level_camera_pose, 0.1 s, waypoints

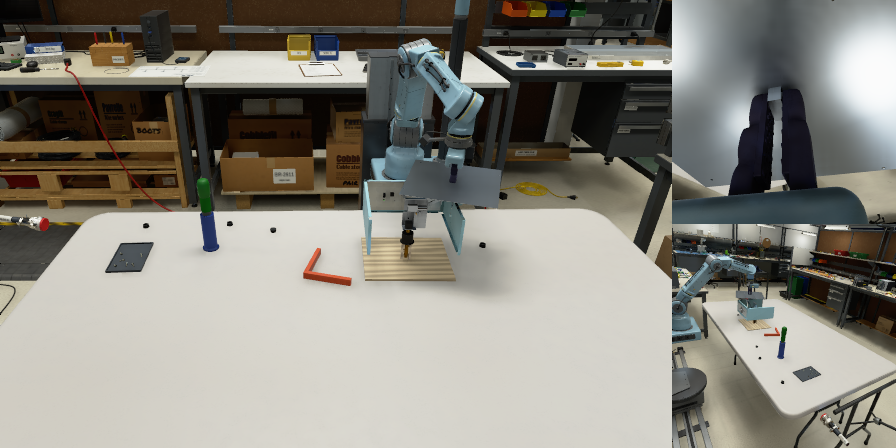R 321 558 1262, 0 100 1, 30 0 95, 7. Base. Camera 811, 0 49 87, 100 -1 0
R580639566500600501530500595007 B500500500

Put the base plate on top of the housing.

R563642563500600500513500599000 B500501500
